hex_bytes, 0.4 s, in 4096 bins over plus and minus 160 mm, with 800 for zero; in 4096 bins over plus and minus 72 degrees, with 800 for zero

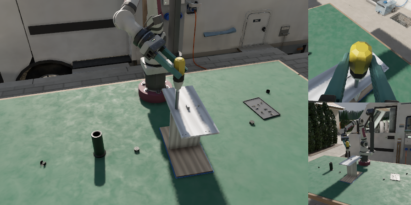R 83 401 728, 74 53 -42, -50 0 -87, 33. Camera 745, 0 58 81, 100 0 0

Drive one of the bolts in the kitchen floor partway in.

85180C7CD800800800FEA
